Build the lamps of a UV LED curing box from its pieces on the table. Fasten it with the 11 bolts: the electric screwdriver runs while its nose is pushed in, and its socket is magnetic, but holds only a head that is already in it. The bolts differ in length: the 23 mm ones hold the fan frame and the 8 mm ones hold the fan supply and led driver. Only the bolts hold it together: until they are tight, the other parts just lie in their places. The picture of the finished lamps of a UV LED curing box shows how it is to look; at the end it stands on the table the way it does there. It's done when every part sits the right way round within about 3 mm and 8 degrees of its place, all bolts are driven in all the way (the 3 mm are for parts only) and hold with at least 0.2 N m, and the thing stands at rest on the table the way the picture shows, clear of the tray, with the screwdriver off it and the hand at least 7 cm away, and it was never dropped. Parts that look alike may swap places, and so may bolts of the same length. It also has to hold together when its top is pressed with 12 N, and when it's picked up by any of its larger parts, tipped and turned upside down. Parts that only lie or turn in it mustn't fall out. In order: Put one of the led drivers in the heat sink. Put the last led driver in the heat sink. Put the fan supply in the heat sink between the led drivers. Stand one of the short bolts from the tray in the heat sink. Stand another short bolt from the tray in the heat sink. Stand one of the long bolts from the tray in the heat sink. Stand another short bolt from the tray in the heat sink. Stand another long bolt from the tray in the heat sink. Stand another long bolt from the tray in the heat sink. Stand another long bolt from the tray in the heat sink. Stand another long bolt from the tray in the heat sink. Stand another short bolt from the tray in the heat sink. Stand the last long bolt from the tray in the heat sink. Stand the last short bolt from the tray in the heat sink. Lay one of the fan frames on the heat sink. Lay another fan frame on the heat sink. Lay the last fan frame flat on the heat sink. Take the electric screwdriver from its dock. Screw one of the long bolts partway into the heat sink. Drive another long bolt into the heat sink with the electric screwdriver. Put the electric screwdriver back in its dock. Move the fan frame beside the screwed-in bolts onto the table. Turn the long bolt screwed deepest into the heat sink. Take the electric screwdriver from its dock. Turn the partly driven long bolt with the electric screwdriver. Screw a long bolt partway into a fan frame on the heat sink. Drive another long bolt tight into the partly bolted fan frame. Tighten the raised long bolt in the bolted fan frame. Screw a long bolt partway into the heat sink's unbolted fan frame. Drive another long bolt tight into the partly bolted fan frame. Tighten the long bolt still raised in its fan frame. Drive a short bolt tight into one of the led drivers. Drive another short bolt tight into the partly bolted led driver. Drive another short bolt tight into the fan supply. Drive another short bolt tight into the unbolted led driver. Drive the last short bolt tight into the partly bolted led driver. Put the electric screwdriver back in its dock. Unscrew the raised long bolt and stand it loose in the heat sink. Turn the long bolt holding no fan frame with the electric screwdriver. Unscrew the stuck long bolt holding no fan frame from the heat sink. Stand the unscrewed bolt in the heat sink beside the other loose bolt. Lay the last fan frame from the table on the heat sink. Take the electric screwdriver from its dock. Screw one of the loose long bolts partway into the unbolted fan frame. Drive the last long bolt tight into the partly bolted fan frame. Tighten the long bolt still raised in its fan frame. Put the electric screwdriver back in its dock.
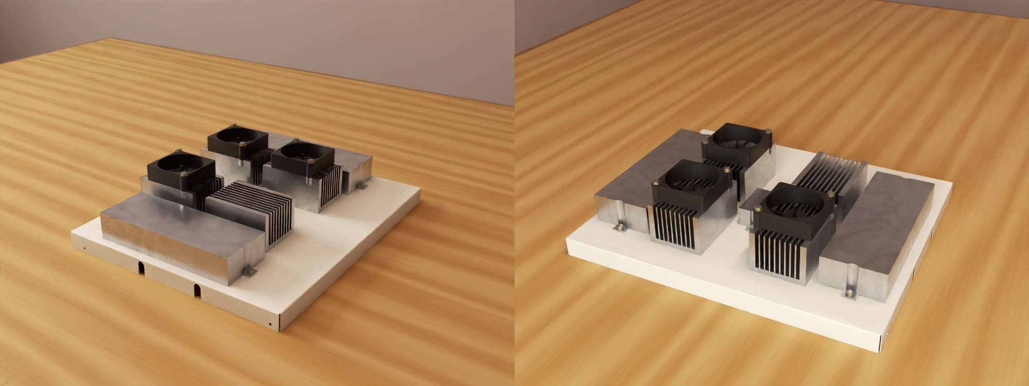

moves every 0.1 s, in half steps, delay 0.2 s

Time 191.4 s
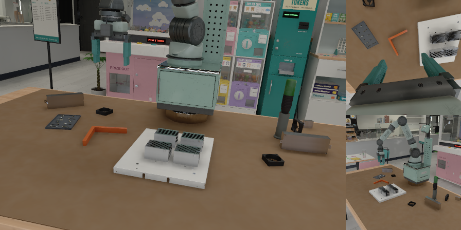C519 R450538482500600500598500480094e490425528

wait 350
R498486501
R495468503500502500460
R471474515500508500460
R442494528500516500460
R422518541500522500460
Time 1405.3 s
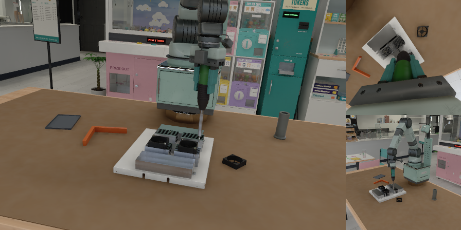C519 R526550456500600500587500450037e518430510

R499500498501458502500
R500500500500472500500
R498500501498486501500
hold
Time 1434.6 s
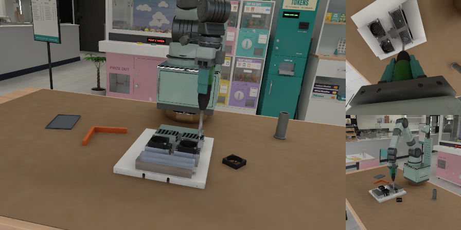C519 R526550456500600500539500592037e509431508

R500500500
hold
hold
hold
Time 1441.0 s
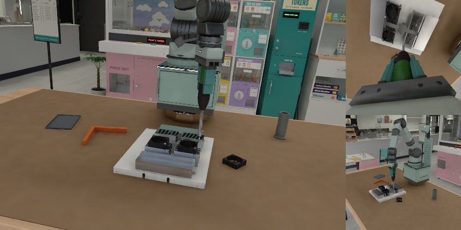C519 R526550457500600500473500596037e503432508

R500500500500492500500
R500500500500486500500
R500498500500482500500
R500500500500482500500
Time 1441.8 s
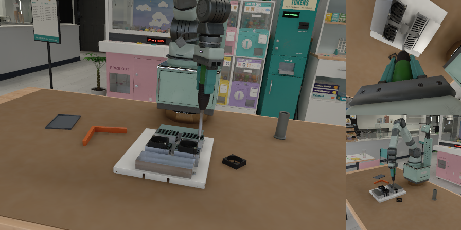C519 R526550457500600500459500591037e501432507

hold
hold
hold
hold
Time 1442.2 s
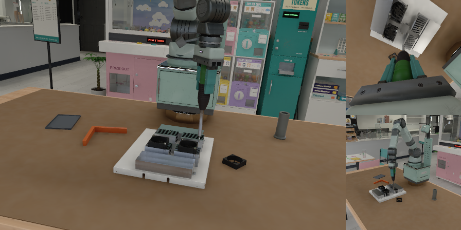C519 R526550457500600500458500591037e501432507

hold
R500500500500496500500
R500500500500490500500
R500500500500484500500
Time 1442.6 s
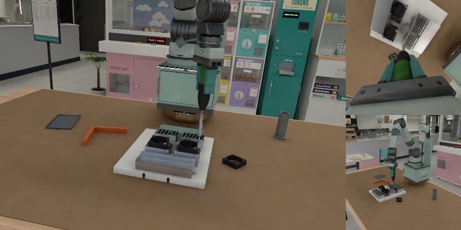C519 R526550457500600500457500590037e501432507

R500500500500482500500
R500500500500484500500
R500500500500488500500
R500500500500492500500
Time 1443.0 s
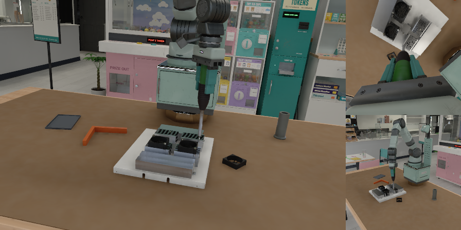C519 R526550457500600500447500585037e500432507

hold
hold
hold
hold
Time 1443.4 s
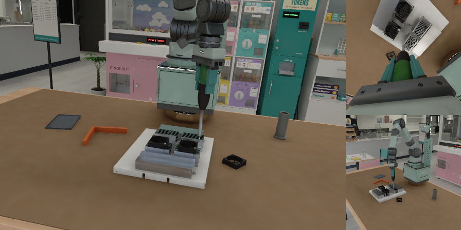C519 R526550457500600500444500583037e500433507

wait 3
R500500500500498500500
R500500500500496500500
R500498500500494500500
R500500500500492500500
R500500500500492500500
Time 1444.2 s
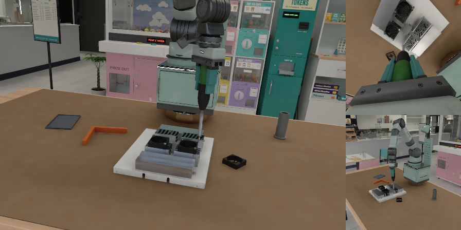C519 R526550457500600500442500582037e500433507

R500498500500494500500
hold
R500500500
hold
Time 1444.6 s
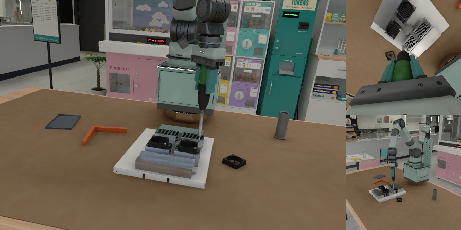C519 R526550457500600500439500579037e499433507

hold
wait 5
R500500500500490500500
R500500500500452500500
R500500500500412500500
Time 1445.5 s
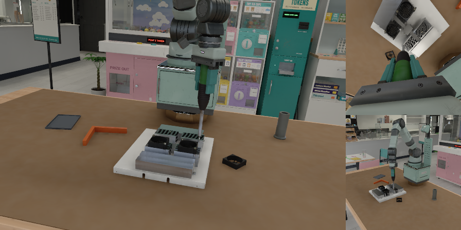C519 R526550457500600500437500578037e499433507

R498500501500394500500
R498500501500402500500
R498500501500438500500
R500500500500476500500
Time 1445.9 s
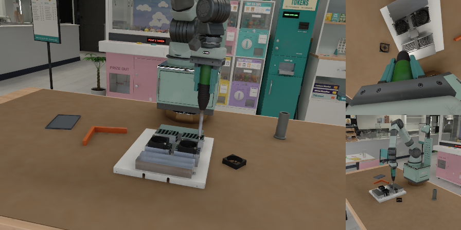C519 R526550457500600500403500523037e493435506

hold
hold
hold
hold
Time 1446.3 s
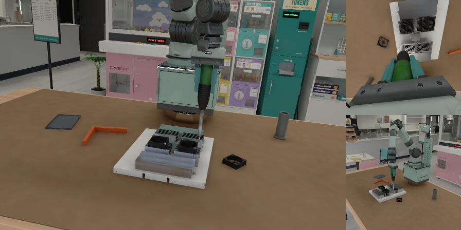C519 R526550457500600500401500513037e491436506

hold
R500496500
R500490500
R500482500
R500478500
R502478499
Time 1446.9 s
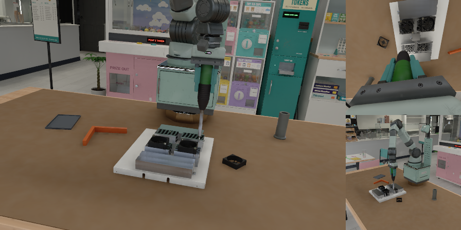C519 R526549457500600500401500513037e491435507

R502478499
R500482500
hold
R500496500
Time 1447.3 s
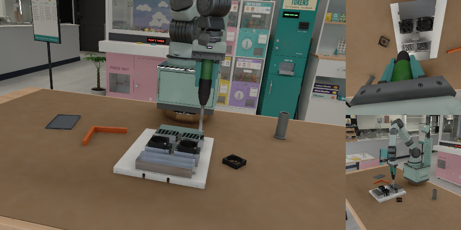C519 R526545457500600500401500513037e492433509

hold
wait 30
R500486500
R501468502
R520456501500504500500
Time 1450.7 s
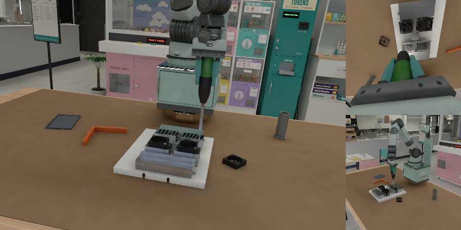C519 R526544457500600500401500513037e492433510

R550456502500512500500
R578464507500518500500
R594472513500522500500
R597478518500524500500
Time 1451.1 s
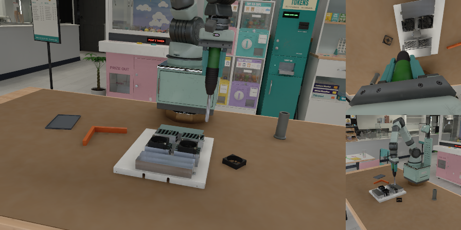C519 R535536458500600500402500520037e497430513

R599480524500524500500
R600480529500524500500
R596482531500524500500
R599486539500524500500
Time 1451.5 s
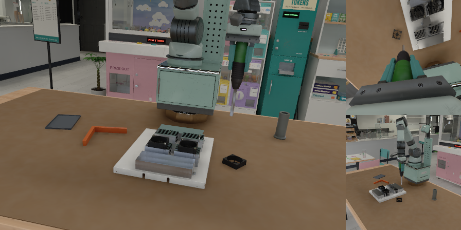C519 R555532462500600500407500536037e507429512

R595492544500524500500
R595494551500524500500
R593492555502524499500
R591492562501524497500
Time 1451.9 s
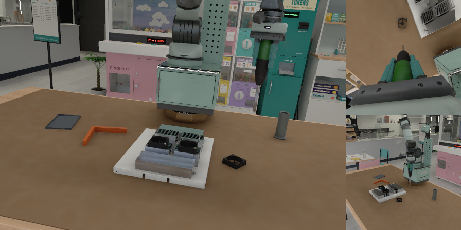C519 R575530471499600500415499552037e518429511

R589496570499524498500
R584498576500524500500
R581498576500524500500
R574500576500524500500
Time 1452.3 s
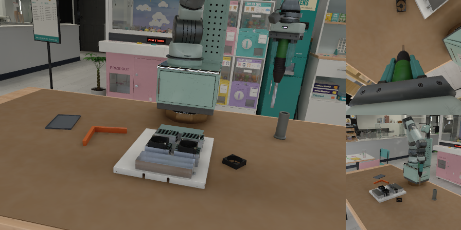C519 R594529485500600500425500566037e529429513

R571502580500522500500
R559508576502520499500
R548512567502518499500
R534516550502514499500
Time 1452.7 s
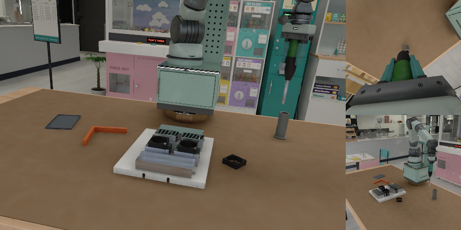C519 R608530501500600500436500577037e539431516

R523520533500510500500
R511518517
R505512507
R502506499
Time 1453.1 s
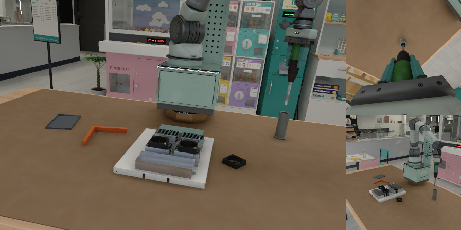C519 R613535509500600500442500582037e545432516

R500504500
R500504500
R500506500
hold
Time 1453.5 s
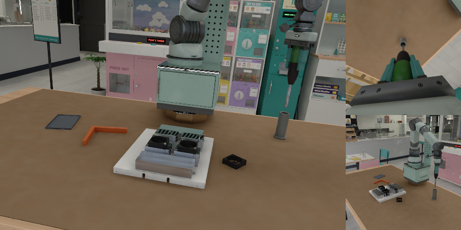C519 R613536509500600500442500582037e545433516

hold
hold
R500498500
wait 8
R500502500
R500518500
R500534500
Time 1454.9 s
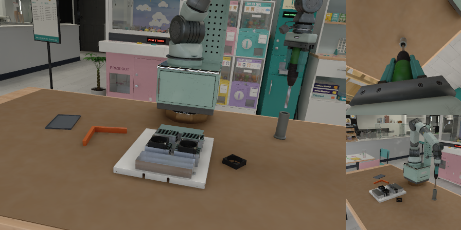C519 R613537509500600500442500582037e546433515

R499548498
R499554498
R500558500
R501558502
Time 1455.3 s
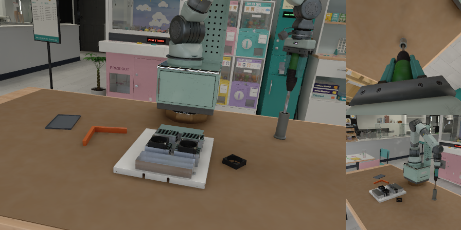C519 R613545509500600500442500582037e550437512

R500556500
R500552500
R498544501
R498530501
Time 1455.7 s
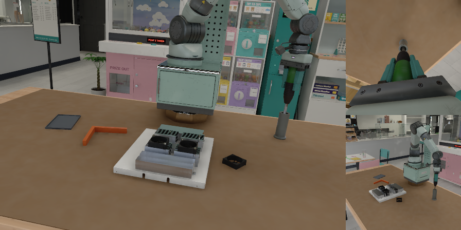C519 R613558508500600500442500582037e556442509

R500514500
hold
hold
hold
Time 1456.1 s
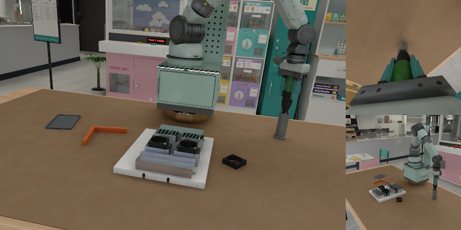C519 R613563509500600500442500582037e558444508

hold
R500498500
R500502500
R501506502
R501506502
R500506500
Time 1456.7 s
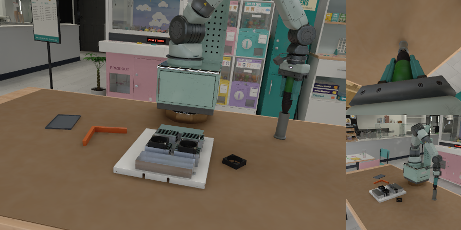C519 R613564509500600500442500582037e559445508

R500506500
R500508500
R500506500
R499506498
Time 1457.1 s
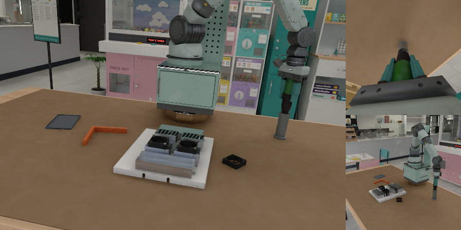C519 R614566509500600500442500582037e560446508

R499506498
R500498500
hold
hold
hold
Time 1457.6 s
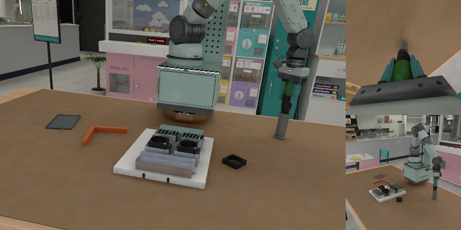C519 R614567509500600500442500582037e560446508

hold
hold
hold
hold
R500500500500500500521
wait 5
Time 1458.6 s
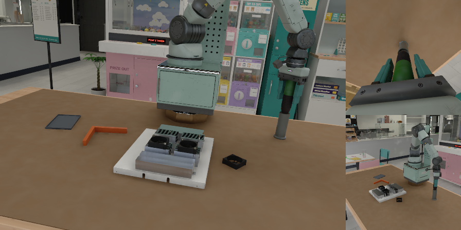C519 R614567509500600500442500582058e560446508

R500494500
R498480501
R498462501
R500446500
R499434498
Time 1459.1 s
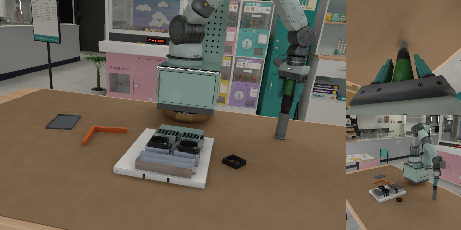C519 R613563509500600500442500582058e558444508

R499430498
R502432499
R503436498
R503444501
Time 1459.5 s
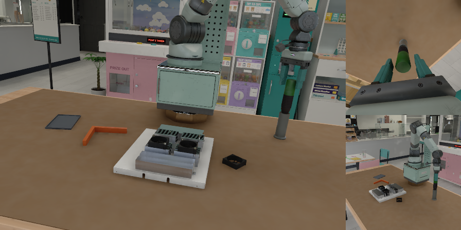C519 R613549508500600500442500582058e551438512

R500456500
R500470500
hold
hold
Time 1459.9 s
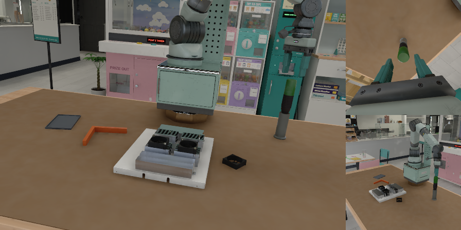C519 R613539508500600500442500582058e547434515

R500500500
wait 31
R499492498
R499474496
R487472477500492500460
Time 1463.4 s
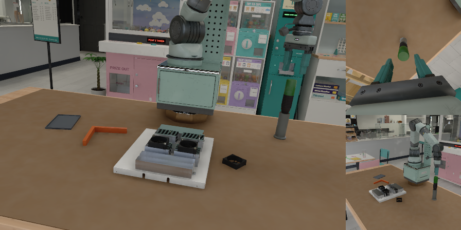C519 R613539508500600500442500582058e546434515

R467488448500478500460
R447510422500468500460
R436524417500462500460
R428530416500460500500
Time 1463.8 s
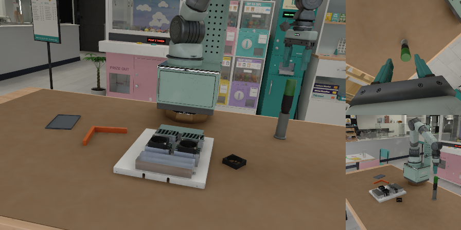C519 R609535501500600500435500576048e540433513

R424534417500460500500
R422538425500462500500
R418542433500462500500
R414544438500462500500
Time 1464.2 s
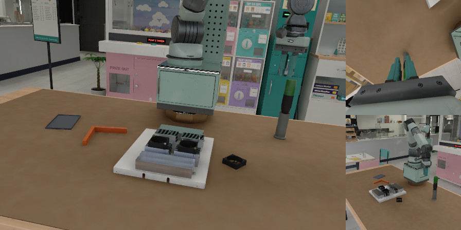C519 R594541484500600500416500555015e531435504

R411544437500462500500
R412542442500462500500
R409542448498460501500
R405544456498460501500
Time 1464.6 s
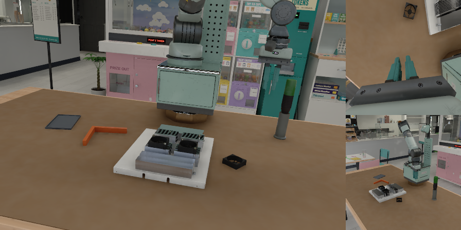C519 R577550471500600501405500530015e519439496

R402544460500462500500
R401546466500462500500
R398548471500462500500
R401550476497462499500
